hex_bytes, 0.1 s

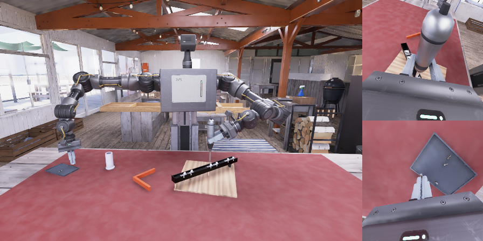R -610 492 1029, 9 99 -7, -89 5 -46, 2. L 142 324 924, -88 48 -2, -3 0 100, 35. Base. Camera 527, 0 24 97, 100 0 0

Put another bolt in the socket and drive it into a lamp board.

84C6F37AE8528A4797FFE86484A861800800800FED800800800
